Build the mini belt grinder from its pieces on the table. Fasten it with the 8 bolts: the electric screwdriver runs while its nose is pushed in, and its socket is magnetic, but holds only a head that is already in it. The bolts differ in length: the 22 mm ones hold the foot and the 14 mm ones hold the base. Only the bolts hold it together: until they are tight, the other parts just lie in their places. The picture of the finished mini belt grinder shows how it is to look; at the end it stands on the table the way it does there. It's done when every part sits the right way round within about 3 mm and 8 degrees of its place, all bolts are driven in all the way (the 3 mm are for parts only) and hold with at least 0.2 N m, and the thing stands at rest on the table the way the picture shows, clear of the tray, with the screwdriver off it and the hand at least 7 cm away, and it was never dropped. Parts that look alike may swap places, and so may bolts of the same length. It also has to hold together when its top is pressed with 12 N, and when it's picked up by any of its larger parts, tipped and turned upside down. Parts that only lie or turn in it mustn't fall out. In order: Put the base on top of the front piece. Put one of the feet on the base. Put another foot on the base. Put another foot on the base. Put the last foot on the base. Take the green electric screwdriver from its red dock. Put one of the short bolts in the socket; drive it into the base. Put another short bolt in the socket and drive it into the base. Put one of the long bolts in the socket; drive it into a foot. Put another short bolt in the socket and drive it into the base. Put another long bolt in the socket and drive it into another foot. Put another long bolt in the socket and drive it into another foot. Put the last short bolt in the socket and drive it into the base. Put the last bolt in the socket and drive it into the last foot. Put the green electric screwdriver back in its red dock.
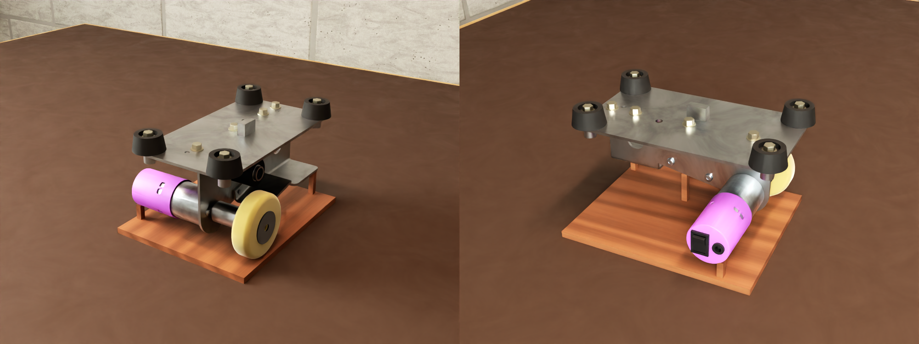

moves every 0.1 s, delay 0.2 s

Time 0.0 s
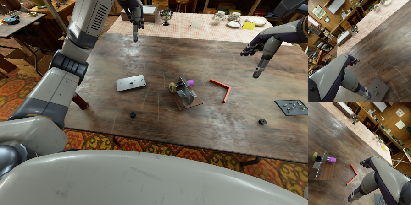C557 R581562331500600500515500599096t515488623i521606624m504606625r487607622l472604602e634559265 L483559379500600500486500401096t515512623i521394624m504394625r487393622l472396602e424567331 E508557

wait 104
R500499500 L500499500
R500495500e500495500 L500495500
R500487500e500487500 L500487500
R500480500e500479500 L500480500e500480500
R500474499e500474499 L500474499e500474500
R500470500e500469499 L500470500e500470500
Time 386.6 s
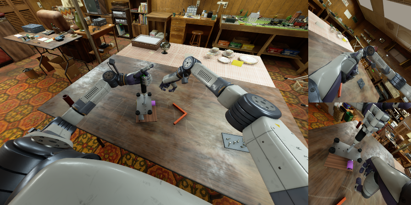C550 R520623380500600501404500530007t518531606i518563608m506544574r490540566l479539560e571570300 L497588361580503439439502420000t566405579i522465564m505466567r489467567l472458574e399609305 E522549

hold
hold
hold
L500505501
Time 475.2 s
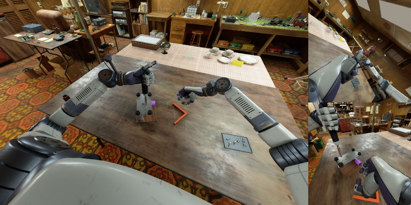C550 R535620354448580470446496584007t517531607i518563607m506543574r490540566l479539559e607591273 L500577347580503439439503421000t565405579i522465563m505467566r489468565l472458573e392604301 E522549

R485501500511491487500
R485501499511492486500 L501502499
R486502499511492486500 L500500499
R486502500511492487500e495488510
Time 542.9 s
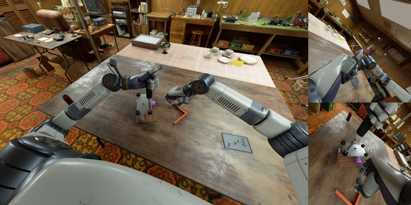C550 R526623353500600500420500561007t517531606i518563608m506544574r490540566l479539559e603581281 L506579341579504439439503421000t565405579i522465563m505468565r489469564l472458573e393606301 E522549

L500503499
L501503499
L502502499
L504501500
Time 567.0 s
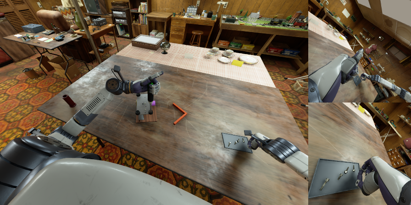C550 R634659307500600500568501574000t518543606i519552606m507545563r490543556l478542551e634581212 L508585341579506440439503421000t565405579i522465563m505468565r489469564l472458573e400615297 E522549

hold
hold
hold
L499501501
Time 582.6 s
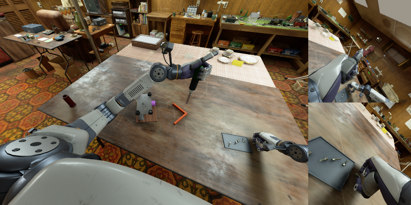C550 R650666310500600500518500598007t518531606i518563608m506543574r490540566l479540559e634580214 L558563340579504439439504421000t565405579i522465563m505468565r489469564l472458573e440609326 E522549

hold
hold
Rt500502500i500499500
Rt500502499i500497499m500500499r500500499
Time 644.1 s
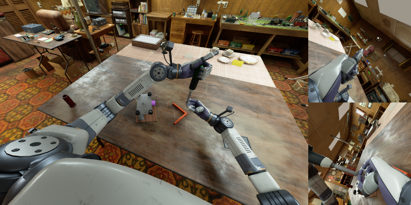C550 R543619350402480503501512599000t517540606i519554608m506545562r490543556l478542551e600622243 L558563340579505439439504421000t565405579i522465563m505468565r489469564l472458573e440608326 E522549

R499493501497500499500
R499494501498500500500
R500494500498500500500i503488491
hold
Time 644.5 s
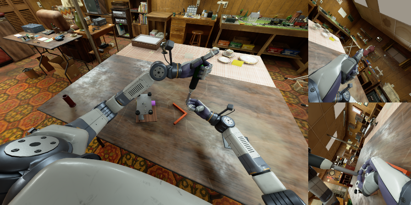C550 R543618350402480504501517598000t517541606i519554608m506545562r490543556l478542551e603620243 L558562340579505439439504421000t565405579i522465563m505468565r489469564l472458573e440608327 E522549

hold
hold
Ll500501498
Rt503510495
hold
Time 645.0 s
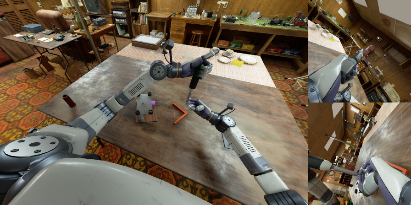C550 R543617350402480505501519598000t517541606i519555608m506545562r490543556l478542551e604619243 L558562340579506440439505421000t565405579i522465563m505468565r489469564l472459573e440608327 E522549

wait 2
Lr499497494
hold
R500498500501500500500
R500501500503500500500 Lm500496493
R500503500505500500500
R500505500506500499500
R500506499507500499500
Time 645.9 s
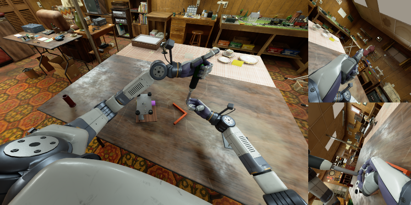C550 R543617350402480504501518598000t517541606i519555608m506545562r490543556l478542551e603620243 L558562340579506439439505421000t565405579i522465562m505468564r489469564l472459573e440607327 E522549

R501505499506500500500 Lr500497494
R501504499504500500500
hold
hold
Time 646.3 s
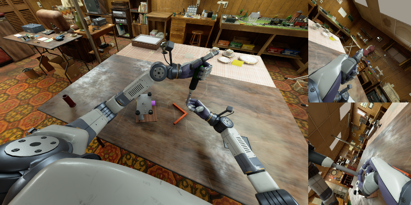C550 R543619350402479502500508600000t517541606i519555608m506545562r490543556l478542551e598623243 L558563340579505439439504421000t565405579i522465562m505468564r489470564l472459573e440608326 E522549

hold
hold
hold
hold
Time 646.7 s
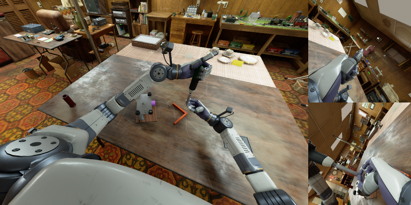C550 R543619350402480502501507600000t518541606i519555608m506545562r490543556l478542551e598623243 L558563340579504439439504421000t565405579i522465562m505468564r489470563l472459573e440609326 E522549

hold
hold
hold
hold
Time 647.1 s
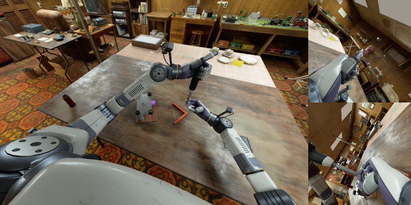C550 R543619350402480502501507600000t518541606i519555608m506545562r490543556l478542551e598623243 L558563340579504439439504421000t565405579i522465562m505468564r489470563l472459573e440609326 E522549

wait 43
R500501500t501505497i502493495
Rt500501500i500499500
R500502500t500498500i500502500
R500501500t500496500i499504500
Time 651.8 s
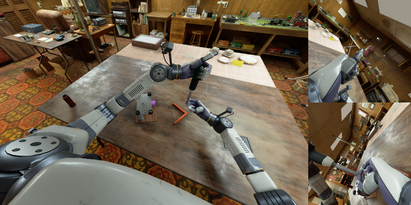C550 R543620350402480502501507600000t518541606i519555608m506545562r490543556l478542551e598623243 L558563340579504439439504421000t565405579i522465562m505468564r489470563l472459573e440609326 E522549

R501500500t500491501i499508500m500499502r500499502l500499501
R504500500t499492501m500499507r500499504l500498504e504497500
R509500500t499495500i499504500m500498508l501497504
R516501500m500499507r500499506l501499505
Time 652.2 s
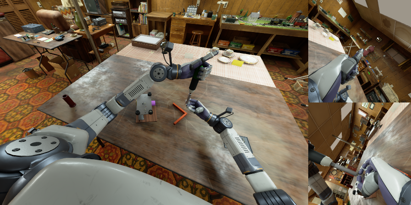C550 R543620350402480502501507600000t519537606i519558608m506545563r490542556l478542551e598623243 L558563340579504439439504421000t565405579i522465562m505468564r489470563l472459573e440609326 E522549

R519501501501499498500m500500505
R517500504502497494500m500500502r500499505l500500503
R511498507503494490500m500500502r500500502 L497500502
R502497510505492487500m500501502r500500502l500500502 L490501507
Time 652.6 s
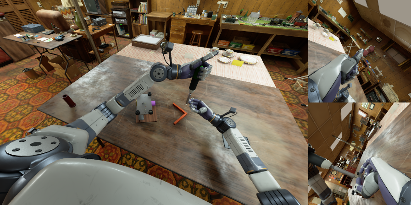C550 R549621350402481502500507600006t518532606i518563608m506543571r490541563l479540556e600621244 L558563340579504439439504421000t565405579i522465562m505468564r489470563l472459573e440609326 E522549

R494498511506490485500l500500502 L480502512
R489497511506490484500 L472503515
R488497511505490484500 L466504517
R489497511505490484500 L465506518
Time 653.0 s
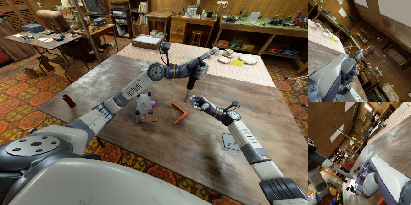C550 R550621354400497491491501600007t518532606i518563608m506544574r490541565l479539559e602615252 L554563342579504439439504421000t565405579i522465562m505468564r489470563l472459573e436609326 E522549

R490496511506490484500 L465507519
R489496511506490484500 L466506520
R489497511506490484500 L465505520
R488497511505490484500 L465505519
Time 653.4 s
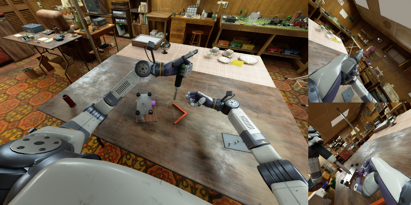C550 R546620358405521477476497597007t518532606i518563608m506544574r490541566l479539560e602608264 L540566350580504440439504421000t565405579i522465562m505468564r489470563l472459573e427609323 E522549

R488497511505490484500e493475526 L464505518
R488497511506490484500 L463505518
R488497511507490484500 L463505519
R488497510507490485500 L465505520
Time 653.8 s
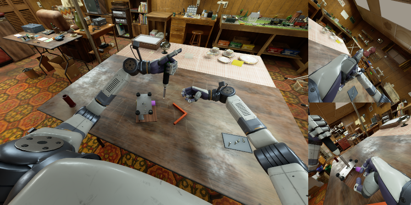C550 R542620362416543467462497592007t518532606i518563608m506544574r490541566l479539560e599598275 L526568358580504440439504421000t565405579i522465562m505468564r489470563l472459573e419610319 E522549

R487497509508491486500 L466507520e488495496
R485499509509491486500 L465509520
R484500509511491487500 L466510518
R483500509512490488500 L469510517
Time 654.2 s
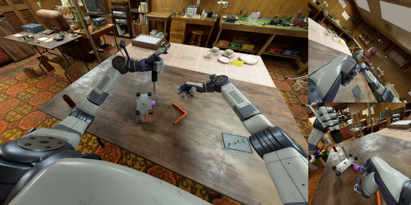C550 R537620366433563461449498586007t518532606i518563608m506544574r490541566l479539560e594590284 L511571366580504439439504421000t565405579i522465562m505468564r489470563l472459573e414609317 E522549

R483500510512490488500 L475511514
R482501510512490488500 L482513510
R482501510513491489500 L489515505
R483501509513491489500 L495514501
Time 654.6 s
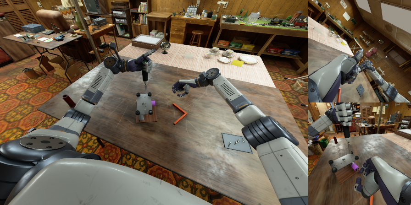C550 R531621370451579464437495577007t518532606i518563608m506544574r490541566l479539560e588585290 L499576373580504440439504421000t565405579i522465562m505468564r489470563l472459573e411608315 E522549

R484500508513491489500 L499511499
R484500507512491488500
R484501507512490489500
R484501507512490489500e489488507
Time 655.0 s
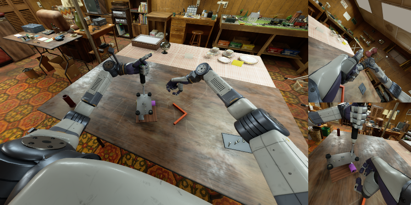C550 R525622374469592475426493567007t518532606i518563608m506544574r490541566l479539560e581581294 L495582375579504439439504421000t565405579i522465562m505468564r489470563l472459573e411610314 E522549

R485502507511492490500
R487501506510493491500e493485506
R488501505509493492500
R491501504508494493500e494488504
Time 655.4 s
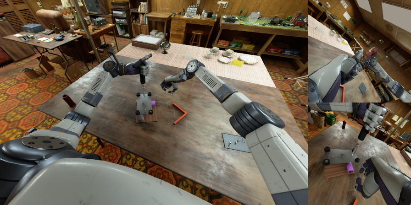C550 R519623378487598487417496556007t518532606i518563608m506544574r490541566l479539560e576576297 L496582375579504439439504421000t565405579i522465562m505468564r489470563l472459573e411610314 E522549

R491501504506495495500
R493501503505497496500
R495501502503498497500 L500500500
hold
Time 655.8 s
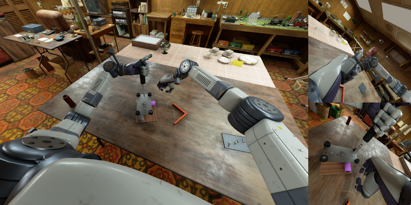C550 R515624380497600498412499548007t518532606i518563608m506544574r490541566l479539560e573572299 L496582375579504439439504421000t565405579i522465562m505468564r489470563l472459573e411610314 E522549

hold
hold
hold
hold
hold
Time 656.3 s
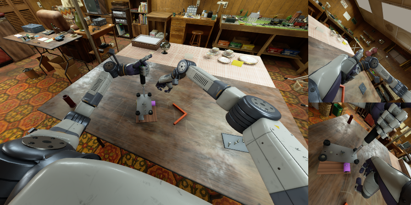C550 R514624381500600500411500546007t518532606i518563608m506544574r490541566l479539560e572572299 L496583375579504439439504421000t565405579i522465562m505468564r489470563l472459573e411610314 E522549

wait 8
L501500499
L503501499
L503502500
L502502500
hold
hold
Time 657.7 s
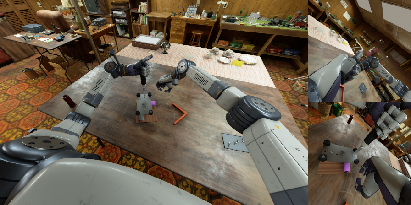C550 R514624381500600500411500546007t518532606i518563608m506544574r490541566l479539560e572572299 L496583375579504439439504421000t565405579i522465562m505468564r489470563l472459573e411611314 E522549

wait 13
L500500499
L500501499
L500502500
L500502500
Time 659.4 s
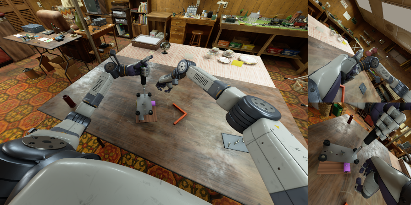C550 R514624381500600500411500546007t518532606i518563608m506544574r490541566l479539560e572572299 L496584374579504439439504421000t565405579i522465562m505468564r489470563l472459573e411611313 E522549

L500503500
L500503500
L500499500
L500499500
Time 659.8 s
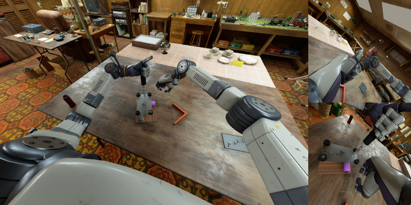C550 R514624381500600500411500546007t518532606i518563608m506544574r490541566l479539560e572572299 L496585375579504439439504421000t565405579i522465562m505468564r489470563l472459573e412611313 E522549

hold
hold
hold
hold
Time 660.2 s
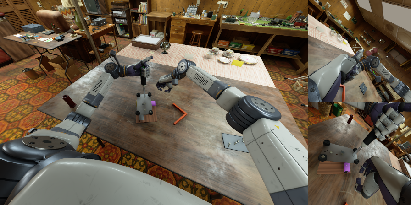C550 R514624381500600500411500546007t518532606i518563608m506544574r490541566l479539560e572572299 L496585375579504439439504421000t565405579i522465562m505468564r489470563l472459573e412611313 E522549

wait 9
L500500500
L499500500
L499501499
hold
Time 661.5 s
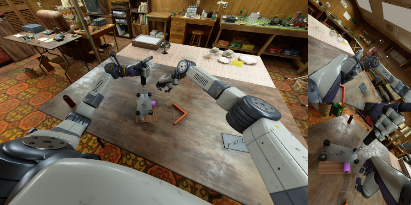C550 R514624381500600500411500546007t518532606i518563608m506544574r490541566l479539560e572572299 L496585375579504439439504421000t565405579i522465562m505468564r489470563l472459573e412611313 E522549

L500501499
L501500499
L502501499
L502501500
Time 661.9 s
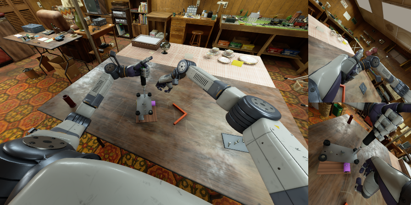C550 R514624381500600500411500546007t518532606i518563608m506544574r490541566l479539560e572572299 L496585374579504439439504421000t565405579i522465562m505468564r489470563l472459573e412611313 E522549

L501501501
L500500502
L499500501
L498500501
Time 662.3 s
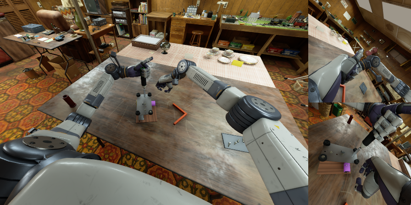C550 R514624381500600500411500546007t518532606i518563608m506544574r490541566l479539560e572572299 L497586375579504439439504421000t565405579i522465562m505468564r489470563l472459573e412612313 E522549

L498500500
L498501499
hold
L501501499
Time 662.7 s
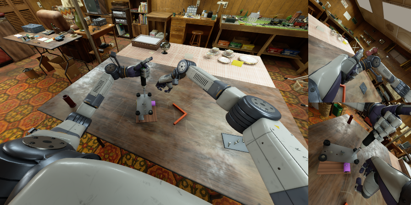C550 R514624381500600500411500546007t518532606i518563608m506544574r490541566l479539560e572572299 L496586375579503439439504421000t565405579i522465562m505468564r489470563l472459573e412612313 E522549

hold
hold
hold
hold
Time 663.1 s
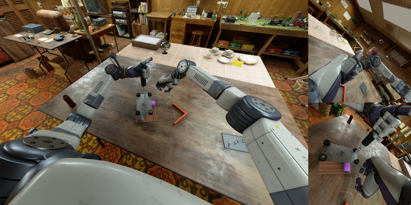C550 R514624381500600500411500546007t518532606i518563608m506544574r490541566l479539560e572572299 L496587375579503439439504421000t565405579i522465562m505468564r489470563l472459573e412612313 E522549

hold
hold
L500502500
L500503500
L500505500
L500505500
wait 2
